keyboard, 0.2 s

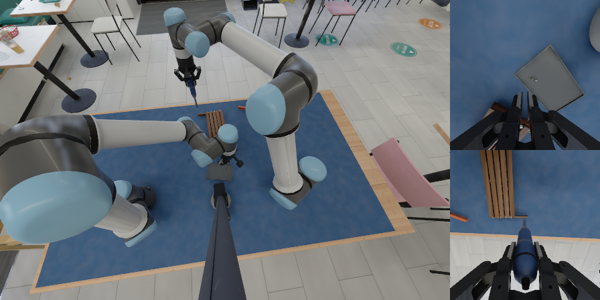R -182 563 667, 0 100 0, -98 0 -18, 30. L 14 767 302, 0 100 0, -70 0 -71, 8. Camera 843, 0 90 43, 100 0 0

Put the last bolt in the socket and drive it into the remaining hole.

R> x30 L> r8 w7 q8
